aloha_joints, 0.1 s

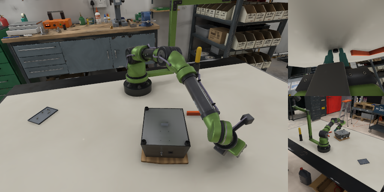R joints -17 70 -12 47 23 96 33, 523 250 18, -25 60 -76, -93 -38 0, 23. Camera 825 -128 505, -82 16 -56, 22 97 -4
[-0.292, 1.221, -0.218, 0.822, 0.401, 1.675, 0.570, 0.24]

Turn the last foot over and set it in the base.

[-0.293, 1.221, -0.217, 0.826, 0.405, 1.667, 0.570, 0.21]
